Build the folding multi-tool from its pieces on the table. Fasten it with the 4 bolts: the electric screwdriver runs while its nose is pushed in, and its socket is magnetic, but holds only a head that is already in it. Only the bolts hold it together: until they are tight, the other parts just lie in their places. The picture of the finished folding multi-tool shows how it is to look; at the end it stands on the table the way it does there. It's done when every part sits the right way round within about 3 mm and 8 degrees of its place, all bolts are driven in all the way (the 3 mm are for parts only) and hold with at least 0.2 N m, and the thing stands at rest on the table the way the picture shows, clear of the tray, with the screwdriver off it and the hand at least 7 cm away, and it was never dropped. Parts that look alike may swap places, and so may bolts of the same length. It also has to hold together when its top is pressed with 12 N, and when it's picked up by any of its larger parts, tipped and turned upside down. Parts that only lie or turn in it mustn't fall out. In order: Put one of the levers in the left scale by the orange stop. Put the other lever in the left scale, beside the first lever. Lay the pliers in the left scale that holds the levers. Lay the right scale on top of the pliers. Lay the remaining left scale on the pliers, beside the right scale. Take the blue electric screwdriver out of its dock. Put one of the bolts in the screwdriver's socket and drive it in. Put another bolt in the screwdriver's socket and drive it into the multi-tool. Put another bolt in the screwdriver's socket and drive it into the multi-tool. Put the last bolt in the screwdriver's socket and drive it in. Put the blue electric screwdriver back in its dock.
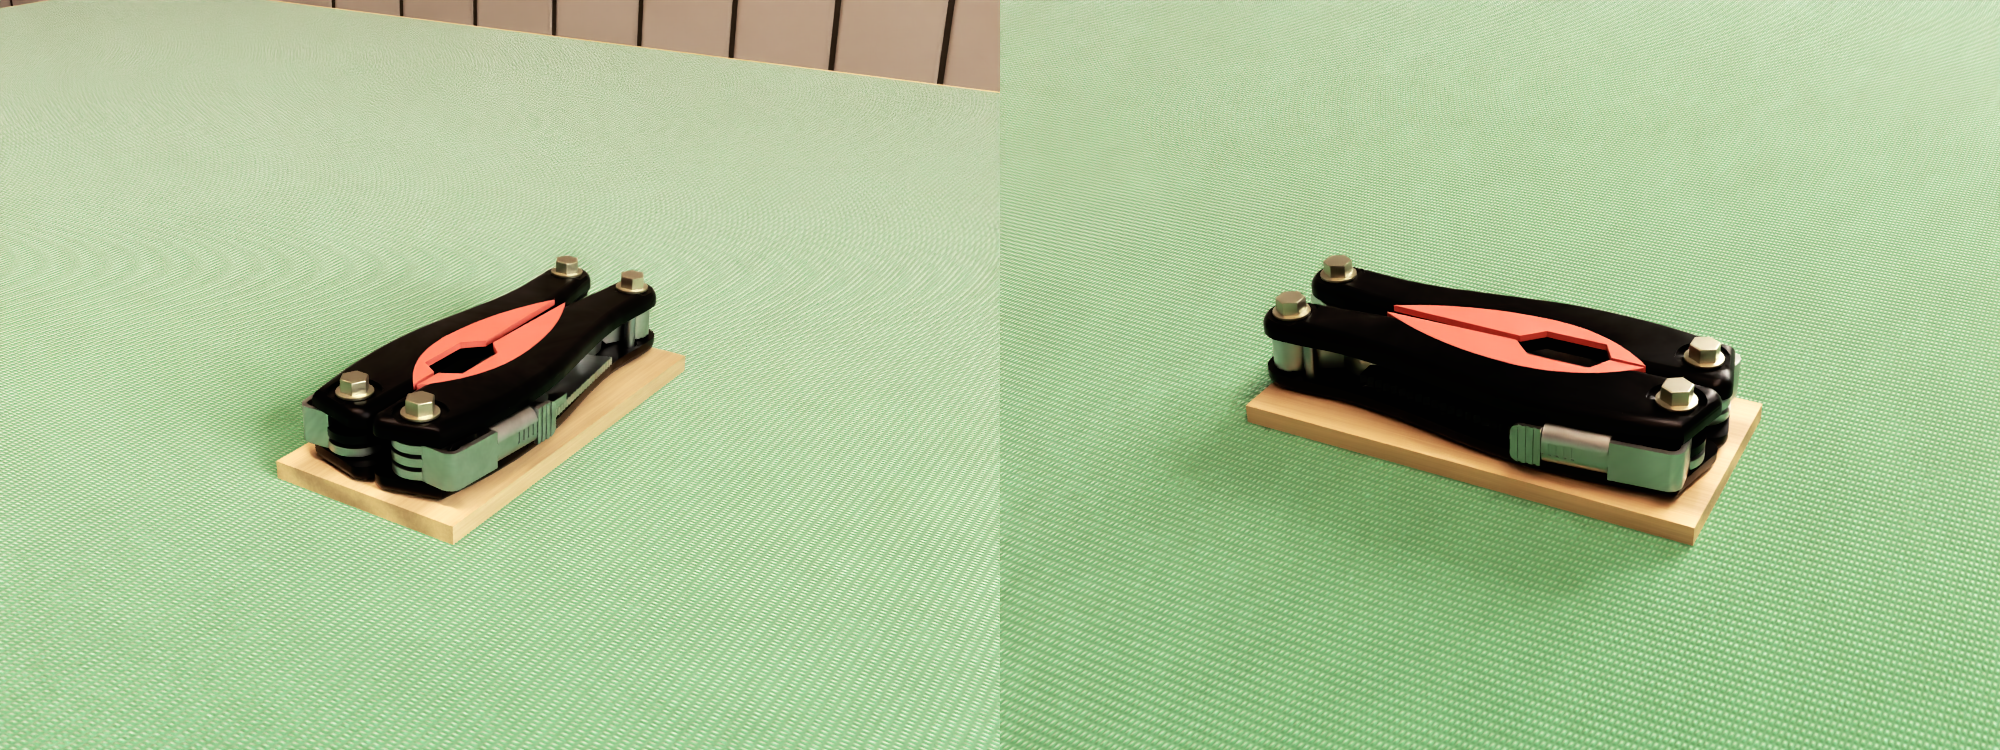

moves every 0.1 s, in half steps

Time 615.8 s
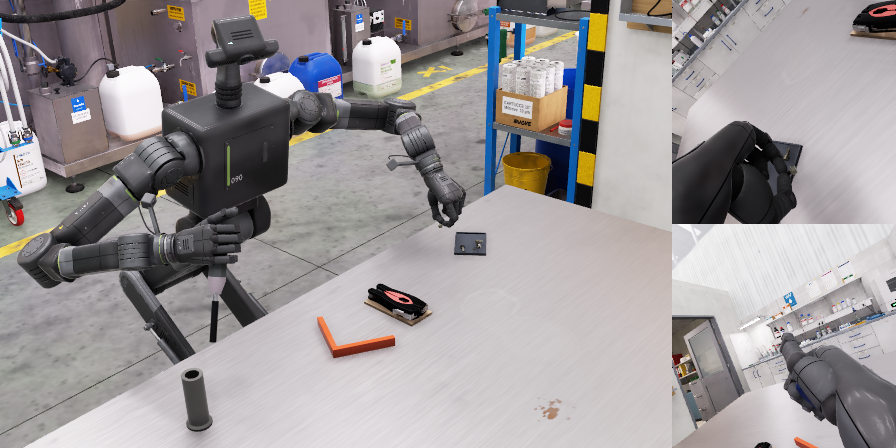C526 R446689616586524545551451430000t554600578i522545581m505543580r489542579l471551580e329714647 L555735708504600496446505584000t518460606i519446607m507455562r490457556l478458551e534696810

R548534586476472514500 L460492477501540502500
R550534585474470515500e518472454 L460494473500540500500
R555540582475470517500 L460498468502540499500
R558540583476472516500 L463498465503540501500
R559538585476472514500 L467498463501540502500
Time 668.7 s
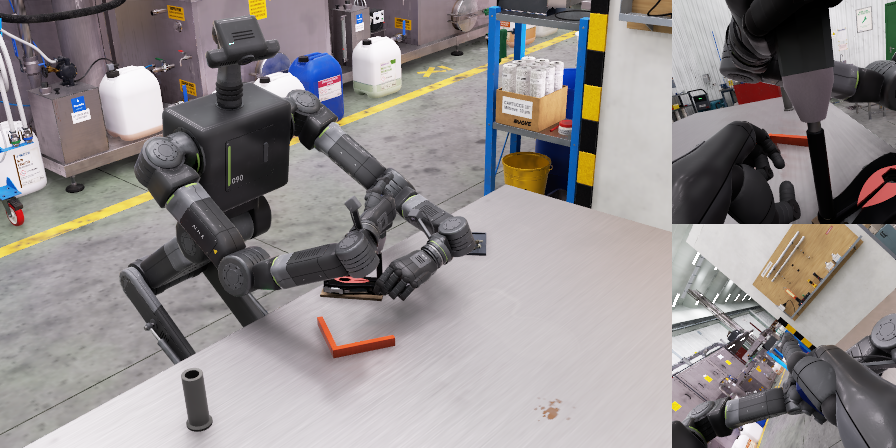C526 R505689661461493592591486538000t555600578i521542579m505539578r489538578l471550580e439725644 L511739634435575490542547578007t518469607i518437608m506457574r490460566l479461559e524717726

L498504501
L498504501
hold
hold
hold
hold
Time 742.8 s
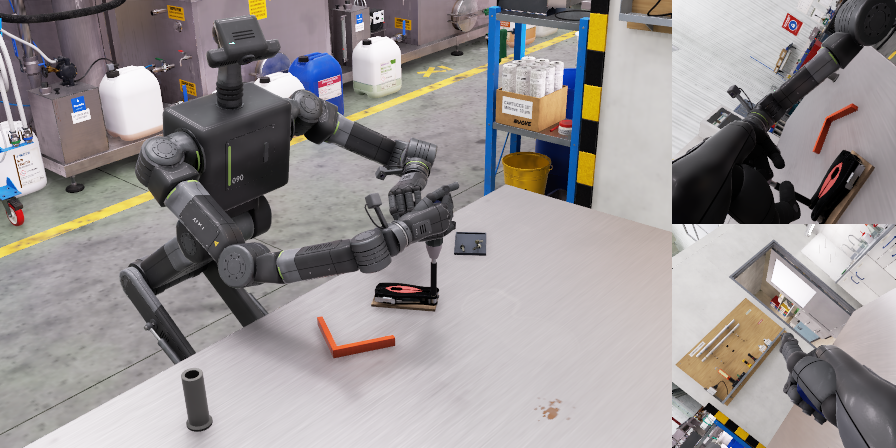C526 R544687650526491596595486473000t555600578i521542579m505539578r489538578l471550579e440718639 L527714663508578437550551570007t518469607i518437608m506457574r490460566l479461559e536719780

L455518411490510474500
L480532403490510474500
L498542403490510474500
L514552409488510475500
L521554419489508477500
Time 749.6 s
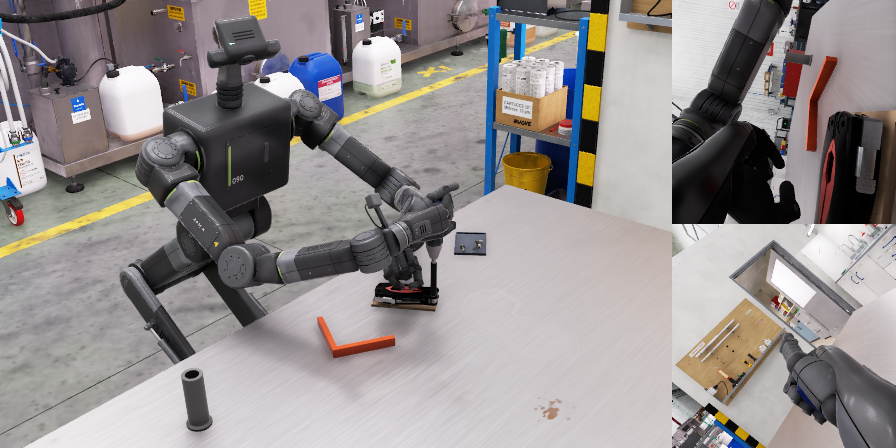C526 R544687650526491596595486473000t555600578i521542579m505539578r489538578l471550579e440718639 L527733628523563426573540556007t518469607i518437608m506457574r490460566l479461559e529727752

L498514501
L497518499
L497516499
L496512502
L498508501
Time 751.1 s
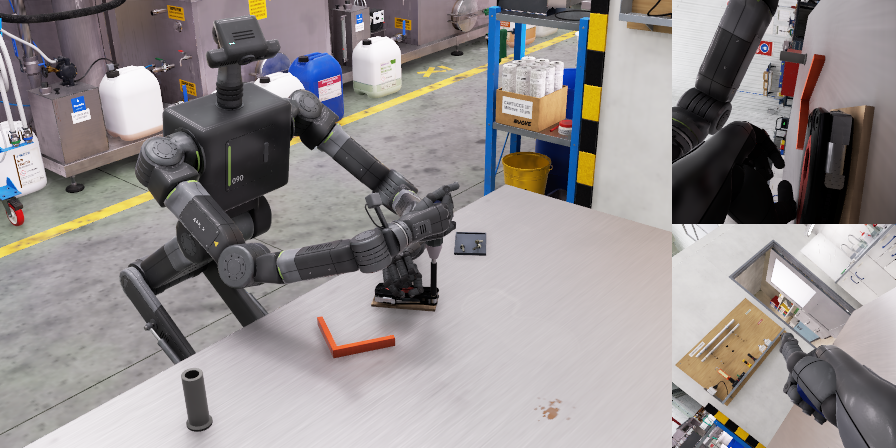C526 R544687650526491596595486473000t555600578i521542579m505539578r489538577l471550579e440718639 L527738628523563426573539556006t516468606i518437608m506457574r490460566l479461559e527729752

R496482502
R496478502
R496478500 Lt504502501
R497482499
R497478499
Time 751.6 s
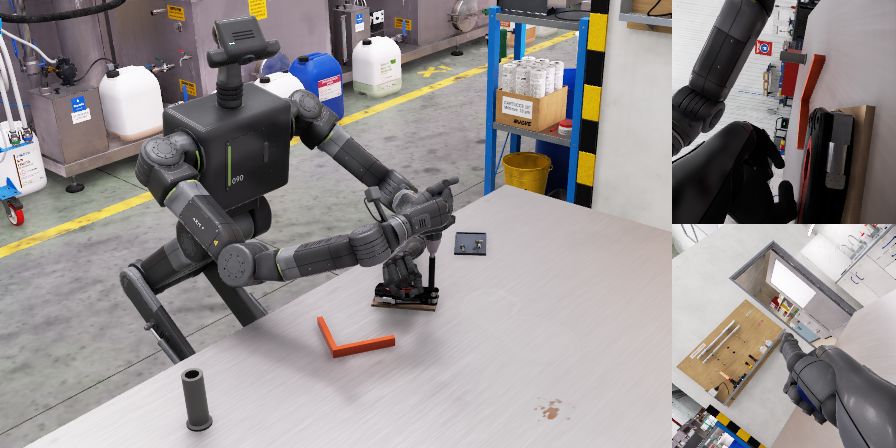C526 R544683649526491596595487473000t555600578i521542579m505539578r489538577l471550579e440717638 L527738628523563426573539556006t517468606i518437608m506457574r490460566l479461559e527729752

R498476501
R496476502 Lt504502501
R496478502 L496502502
R496480502 L495492504t505502501
R498482501 L495482504
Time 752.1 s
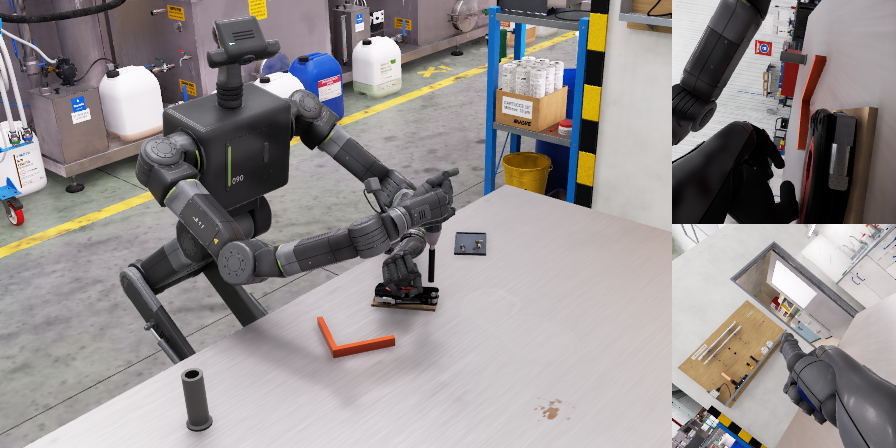C526 R544679650526490596595487473000t555600578i521542579m505539578r489538577l471550579e440715637 L527737629523563426573539556007t520469607i518437608m506457574r490460566l479461559e528729752

L495470504
L496466502t499500500
L497470499t497499499
L497480499t496498499
L497488499
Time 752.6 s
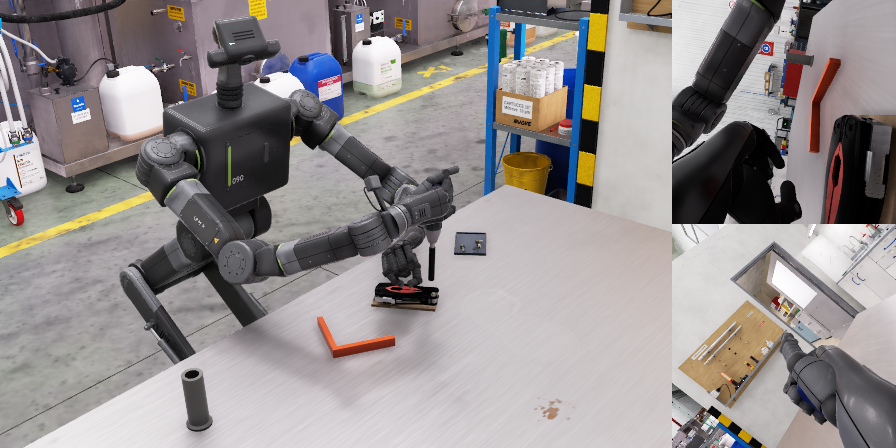C526 R544678650526491596595487473000t555600578i521542579m505539578r489538577l471550579e440715637 L526731629523563426573540556007t518469607i518437608m506457574r490460566l479461559e529727752

hold
hold
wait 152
L495492509503498501500
L493486519504496503500
L490476534505490506500
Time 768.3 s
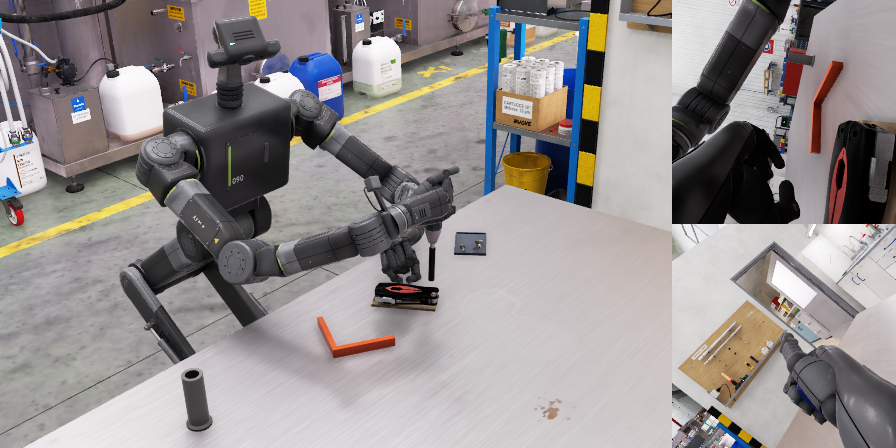C526 R544678649526490596595487473000t555600578i521542579m505539578r489538577l471550579e440715637 L526729631523564427571540558006t518468606i518437608m506457574r490460566l479461559e530726753

L485466552507486510500
L481454571511482513500
L482448586514478515500
L489446592515476517500
L497450595515476517500
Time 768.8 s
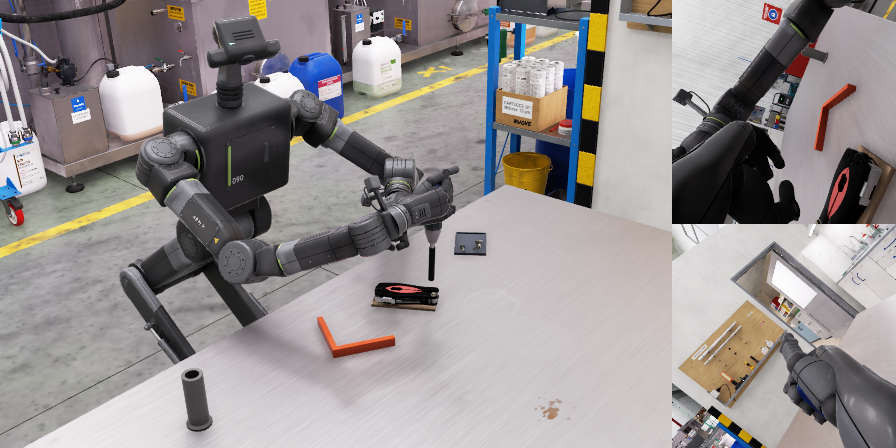C526 R544678650526491596595487473000t555600578i521542579m505539578r489538577l471550579e440715637 L523718651527574439554541573006t518468606i518437608m506457574r490460566l479461559e533725765

L507458597515476517500
L513466600515476517500
L522474601515474517500
L532482598515476517500
L539492595516476519500
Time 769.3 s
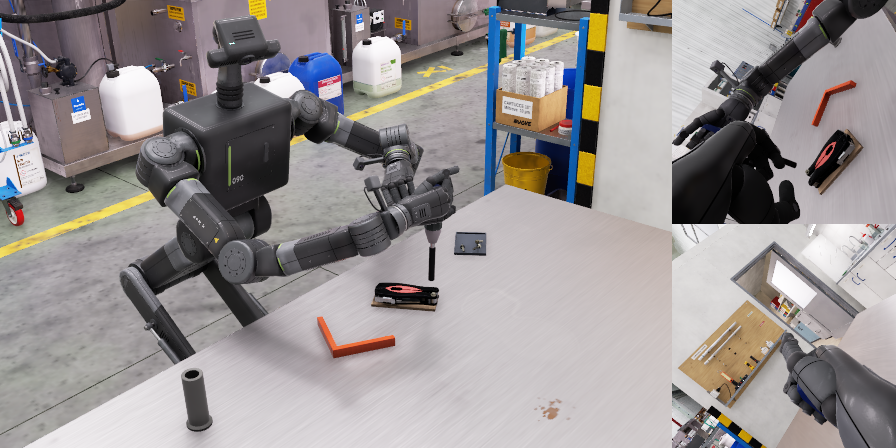C526 R544678650526491596595487473000t555600578i521542579m505539578r489538577l471550579e440715637 L529712676526585454531538587006t518468606i518437608m506457574r490460566l479461559e535718785

L543498590516476519500
L551506587516476519500
R496496500 L561512581515476517500
L569522574515476517500
L572532563517476516500
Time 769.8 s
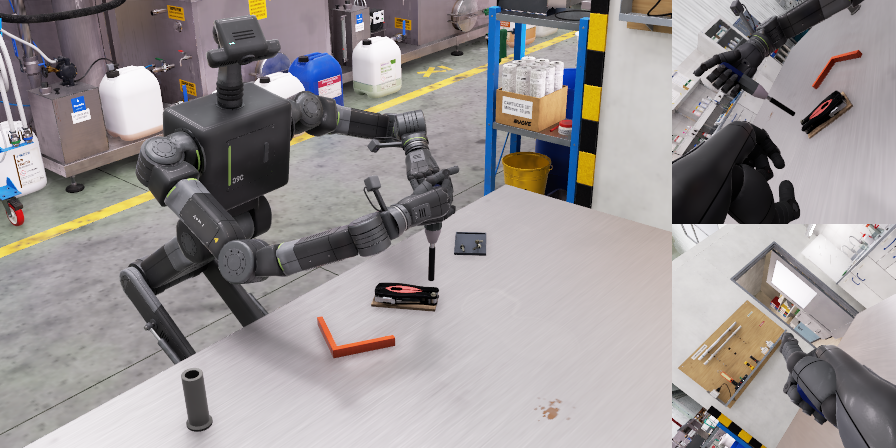C526 R544678650526491596595487473000t555600578i521542579m505539578r489538577l471550579e440715637 L544716697520593470506529595006t518468606i518437608m506457574r490460566l479461559e533705807

L575540550517476516500
L581546539515476517500
L584552526515474517500
L584560517515474517500
L579562508514476515500
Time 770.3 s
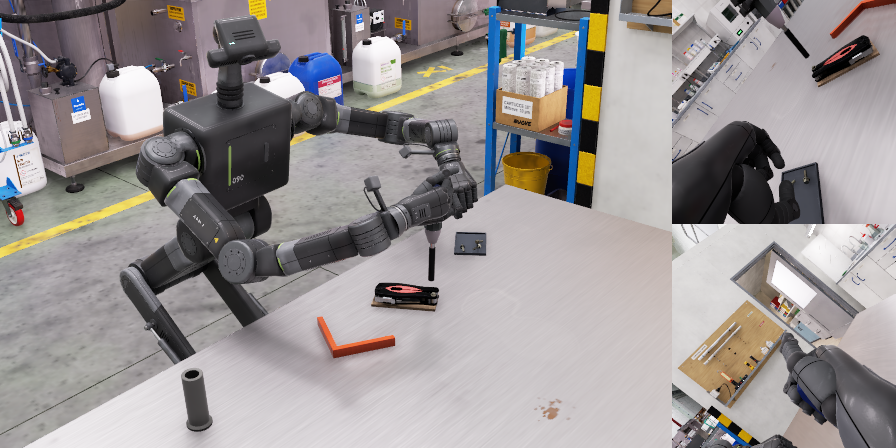C526 R544678650526491596595487473000t555600578i521542579m505539578r489538577l471550579e440715637 L565730706509599486481515597006t518468606i518437608m506457574r490460566l479461559e532704809

L575564504513478514500
L562558499511482510500
L547552497509486509500
L530536499507490505500
L515520499
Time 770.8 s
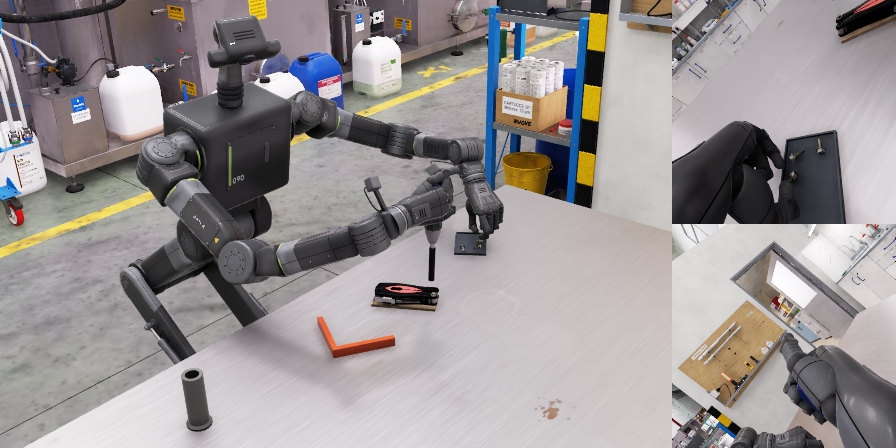C526 R544678650526491596595487473000t555600578i521542579m505539578r489538577l471550579e440715637 L578744706501600495468505595006t518468606i518437608m506457574r490460566l479461559e534711800

L504506500
L500500500499498498500
hold
hold
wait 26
L497498499
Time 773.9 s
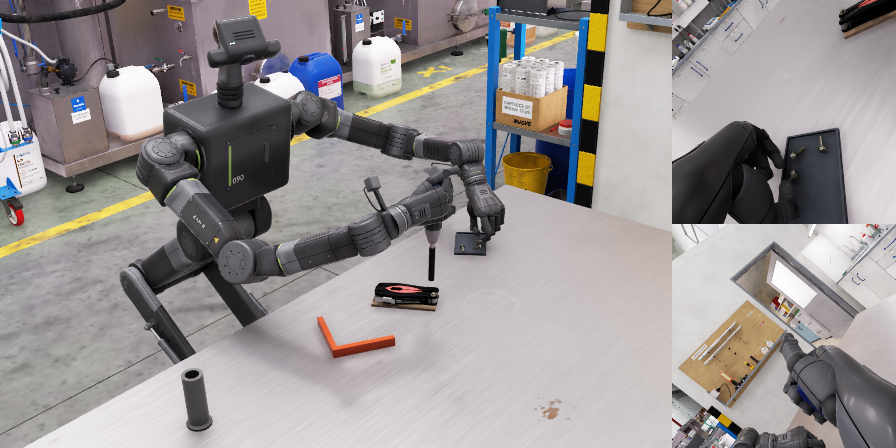C526 R544678650526491596595487473000t555600578i521542579m505539578r489538577l471550579e440715637 L579745706502600495467505594006t518468606i518437608m506457574r490460566l479461559e534711799

L498500501
L500504500500502500500
L501508502
L500510500500502500500
L497510499
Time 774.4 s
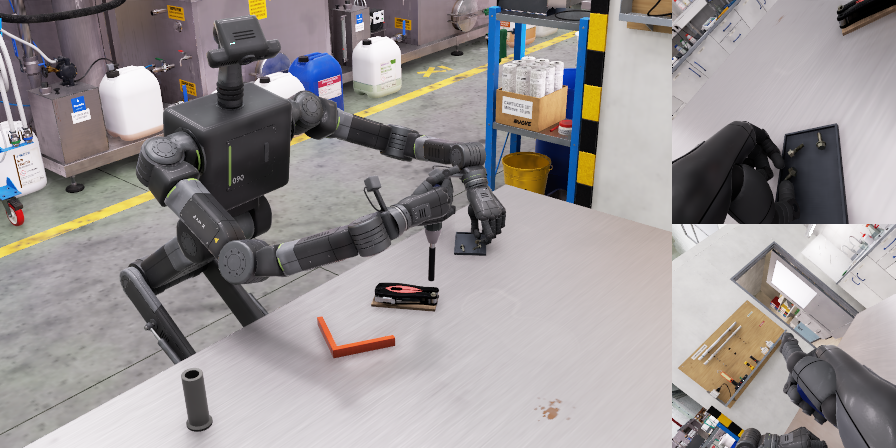C526 R544678650526491596595487473000t555600578i521542579m505539578r489538577l471550579e440715637 L579747706501600495468505595006t518468606i518437608m506457574r490460566l479461559e534712799

L497506499
hold
L498498501
hold
Li500501500
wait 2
L498500501i500502499
Lt500497500i501505500
Lt500499499i500502499m500499499
L497500499t500497499i500503499m500500497r500500497l500500498
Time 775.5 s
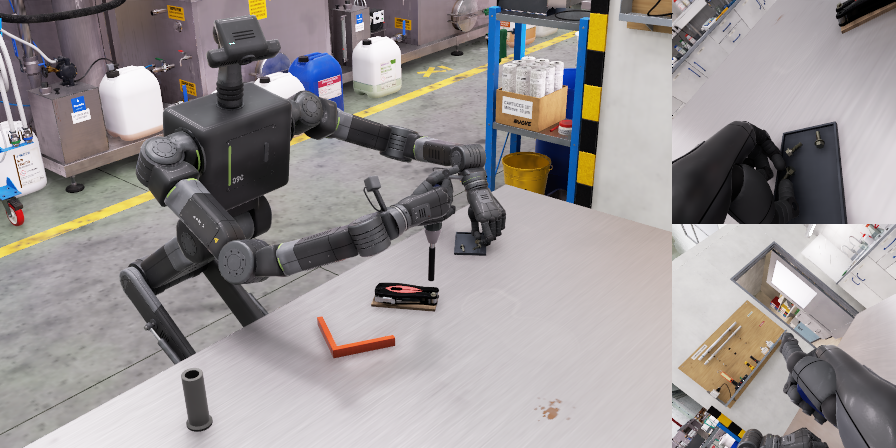C526 R544678650526491596595487473000t555600578i521542579m505539578r489538577l471550579e440715637 L579748706501600495468506595003t517466606i518440607m506457574r490460566l479461559e533712799

Lt500498499i500502499
Lm500500497r500500497l500500497
Lm501500497r500500497l500500498
Lt500499500i500501500m501500497r500500497l500500498
L498498501t500499500m500500497l500499498
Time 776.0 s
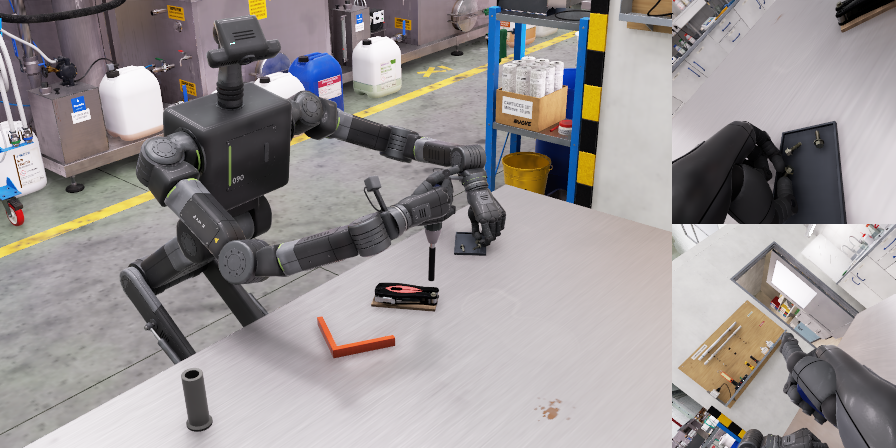C526 R544678650526491596595487473000t555600578i521542579m505539578r489538577l471550579e440715637 L579748706501600495468505595000t517464605i519442606m507457569r490460561l479461556e533713798

L498500501t500498500i500501500r500499498
L498502501i500501500m500499498l500499498
hold
Lr500499499
L496504502
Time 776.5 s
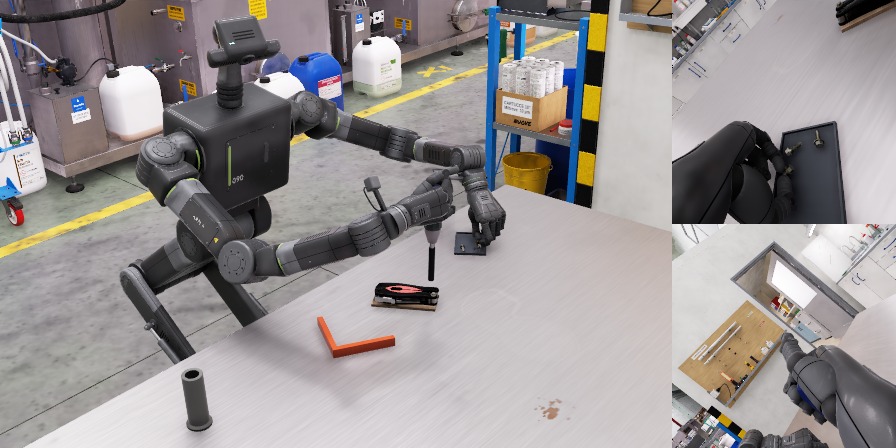C526 R544678650526491596595487473000t555600578i521542579m505539578r489538577l471550579e440715637 L579748706502600494468506595000t518462605i519443606m507456566r490459559l478459553e533713799

Lt500499500i500501501
L496502502
hold
Li500502500
Lt500499500
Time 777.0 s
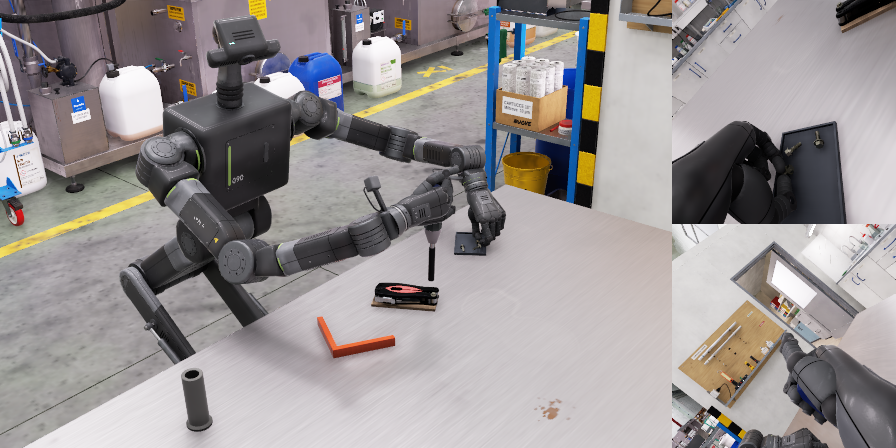C526 R544678650526491596595487473000t555600578i521542579m505539578r489538577l471550579e440715637 L579748706502600494468506595000t518462605i519444606m507456566r490458559l478459553e533713799

hold
hold
Lt500499499
hold
hold
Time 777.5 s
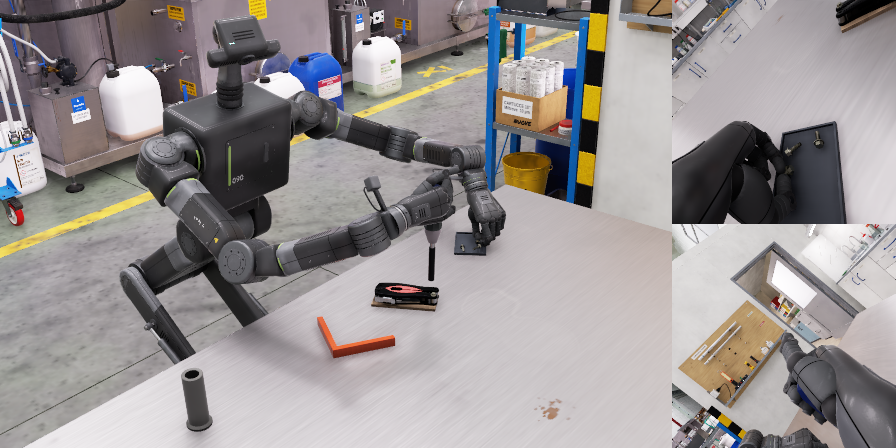C526 R544678650526491596595487473000t555600578i521542579m505539578r489538577l471550579e440715637 L579748706502600494468506595000t518461605i519444606m507456566r490458559l478459553e533713799

Lt500499500
hold
hold
Li500502500
Le494518487
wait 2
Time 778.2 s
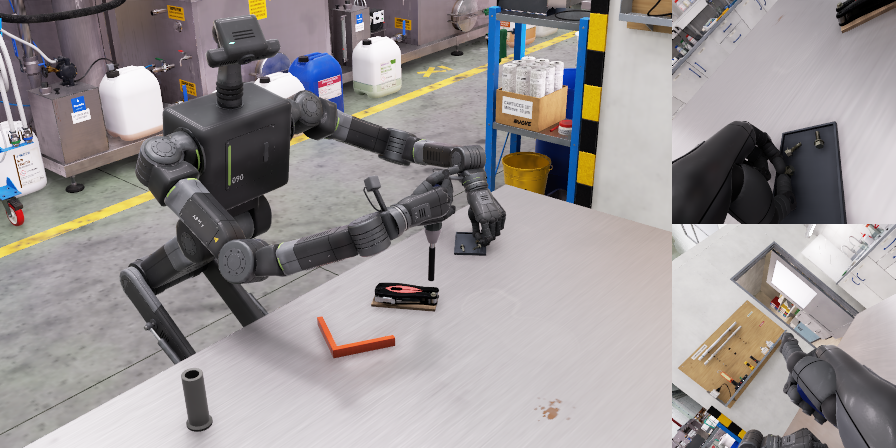C526 R544678650526491596595487473000t555600578i521542579m505539578r489538577l471550579e440715637 L579748706501600494468506595000t518461605i519445607m507456566r490458559l478459553e532715798

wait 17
Li500502499
hold
hold
hold
hold
hold
hold
Lt501497499i501504499
Lt501496498i501505498m500500498r500499498l500499499
hold
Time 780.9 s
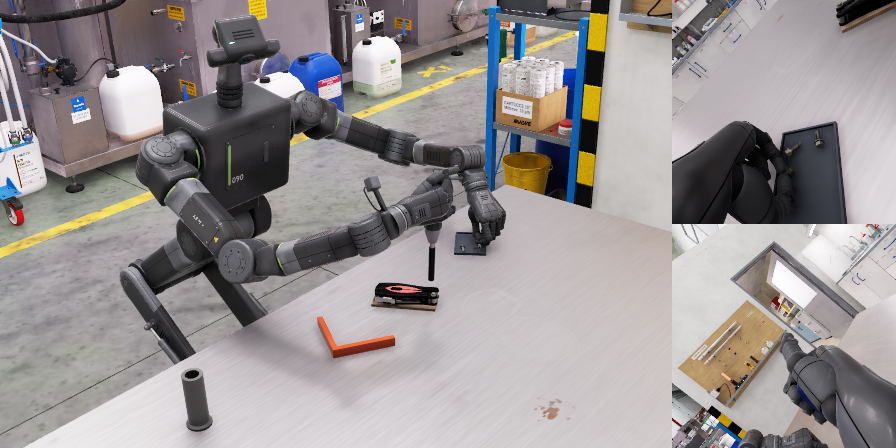C526 R544678650526491596595487473000t555600578i521542579m505539578r489538577l471550579e440715637 L579748706502600494468506595000t518461606i519445607m507456565r490458558l478459553e532715798

L496504502t500495498m500499497l500499498
Lr500499498
hold
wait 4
R496496502 L496502502
R492498506495496498500 L498496501
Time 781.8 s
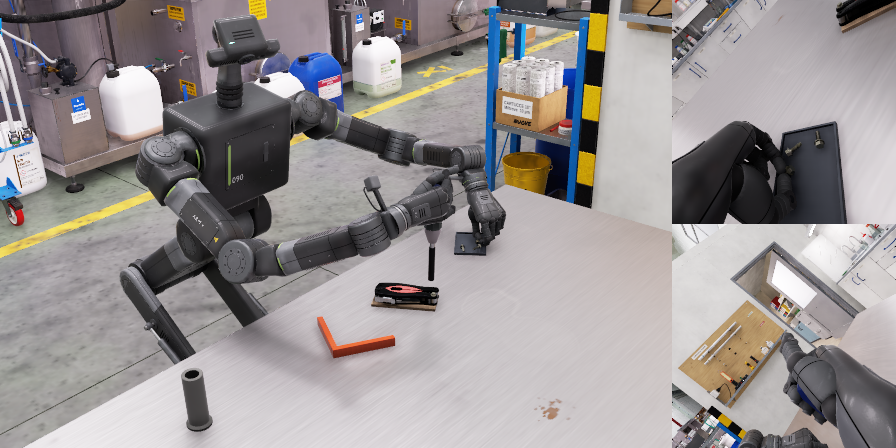C526 R543678650526491596595487473000t555600578i521542579m505539578r489538577l471550579e440715637 L579748706501600494468506595000t518461606i519445607m507455563r490457556l478458551e532715798

R486504511490494498500 L496486497503502501500
R476508520484490494500 L496470491502506499500
R470514530480484490500 L490458478502512499500i501506497
R464518540476480487500 L485454459502520499500
R459520544472478487500 L478458440502526499500
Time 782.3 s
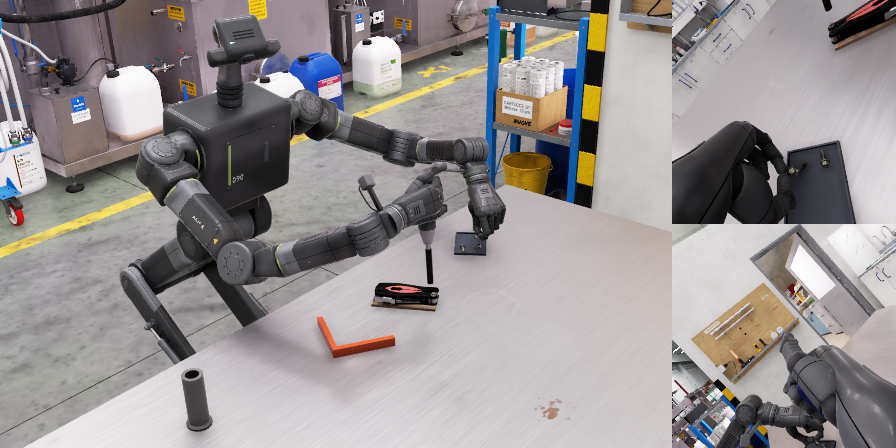C526 R537683657514504599596477488000t555600578i521542579m505539578r489538577l471550579e439716637 L578741700501600496478504597000t518460606i519446607m507455563r490457556l478458551e535714793

R455522544470476488500 L472464423502532499500
R454524542469474486500e494500492 L467474414502536499500
R456524543471476485500 L466486406503540501500
R459524544471476485500 L467494405503540501500
R461528543469476486500 L471500403502540499500
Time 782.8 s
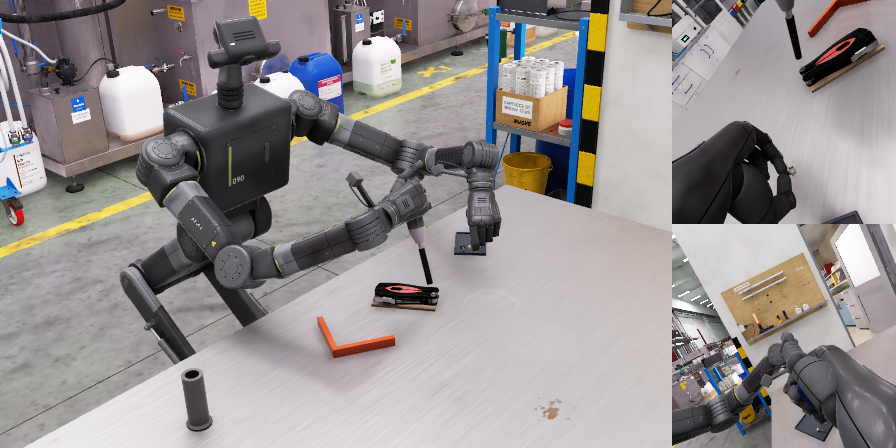C526 R526691668495528596593466515000t555600578i521542579m505539578r489538578l471550579e438718636 L570737677499600498511502599000t518460606i519446607m507455563r490457556l478458551e540713769

R461534543469476486500 L471510407502538499500
R462536541471476485500 L473526415502536499500
R461536539471476485500 L473536426501534497500
R465538537469476486500 L479542443501526497500
R467538538469476486500 L485538459501518497500
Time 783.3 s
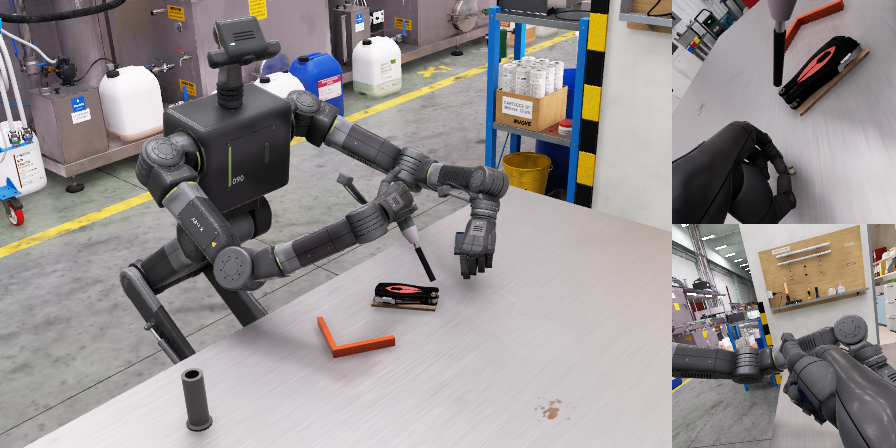C526 R517702677481552583582462542000t555600578i521542579m505539578r489538578l471550579e437719637 L564746658500600500538500592000t518460606i519446607m507455563r490457556l478458551e538711746

R468540540469476486500 L491532476500510500500
R467542538471476485500 L493522490500506500500
R468544535471476485500e500498500 L496512500
R473546531471476485500 L495508503
R475546527468476484500
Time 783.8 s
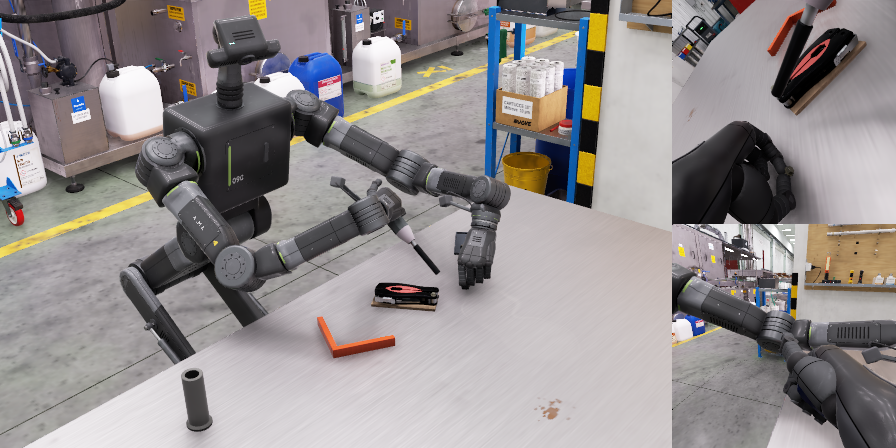C526 R509715685473573563567467567000t555600578i521542579m505539578r489538578l471550579e437720638 L564749656500600500542500591000t517460605i519446607m507455563r490457556l478458551e536711741

R477550526468476484500
R480550523470476483500
R485554519471476485500
R493556512471478485500
R501560506471478485500
